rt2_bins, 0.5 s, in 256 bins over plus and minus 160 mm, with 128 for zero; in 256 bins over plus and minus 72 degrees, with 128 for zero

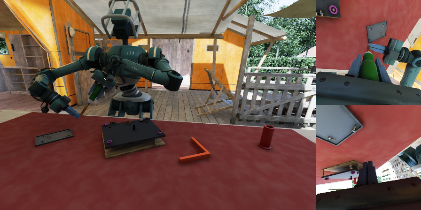R 408 -151 81, -25 67 -70, -94 -35 0, 1. L 377 -64 189, 20 -55 -81, 28 -76 59, 34. Base. Camera 1069 346 370, -95 -11 -30, -12 99 2

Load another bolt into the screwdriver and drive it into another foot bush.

0 128 128 127 128 128 128 227 128 128 128 128 128 128 255 128 128 128
